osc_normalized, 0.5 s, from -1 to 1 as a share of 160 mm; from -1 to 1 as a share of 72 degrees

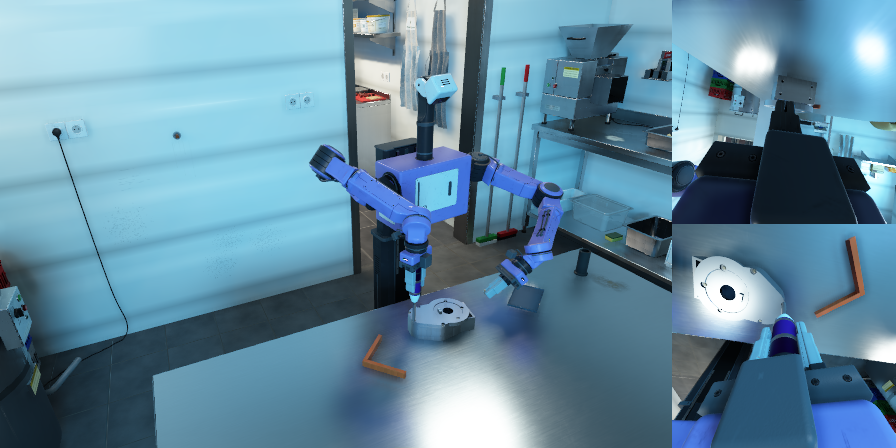R 436 -328 197, 0 0 -100, 27 -96 0, 35. L 465 -43 80, -20 -78 -60, 97 -25 0, 2. Base. Camera 1367 -1051 964, -81 41 -43, 47 88 -5

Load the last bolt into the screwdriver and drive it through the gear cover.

[0.023, 0.128, 0.198, 0.001, -0.001, -0.010, 0.47, 0.000, 0.000, 0.000, 0.000, 0.000, 0.000, 1.00, 0.000, 0.000, 0.000]
